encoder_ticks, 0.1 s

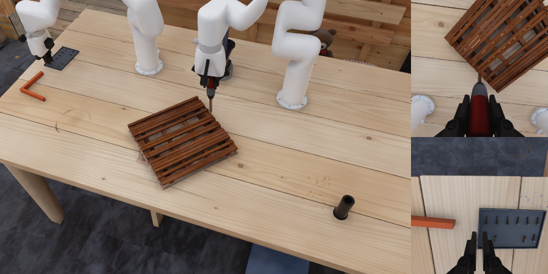R joints -34 13 -34 136 3 31 -159, 212 -750 63, -7 -8 -99, -100 1 7, 9. L joints -6 -30 49 135 24 69 36, 297 47 230, 0 1 -100, 11 -99 -1, 32. Camera 1209 348 1122, -59 -21 -78, -32 95 -1
1664,2193,1660,3592,2084,2403,234,9,1976,1702,2607,3579,2323,2830,2454,32

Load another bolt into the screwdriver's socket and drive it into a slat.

1611,2206,1669,3637,2130,2274,175,9,1977,1699,2604,3579,2325,2830,2453,0
